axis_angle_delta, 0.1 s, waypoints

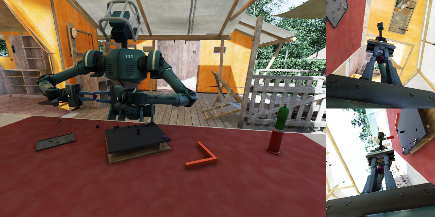R 387 -44 201, 1 100 0, 0 0 -100, 18. L 386 -11 201, 0 -100 0, 0 0 100, 27. Base. Camera 1063 391 370, -95 -11 -30, -13 99 2

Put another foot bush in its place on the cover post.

right position: 0.0 -0.1 0.0; rotation: 0.13 0.88 -0.46 0.2; gripper: 1.2
left position: 0.0 -0.4 0.0; rotation: 0.95 -0.31 0.04 0.6; gripper: 2.6
base: 0.0 0.0 0.0
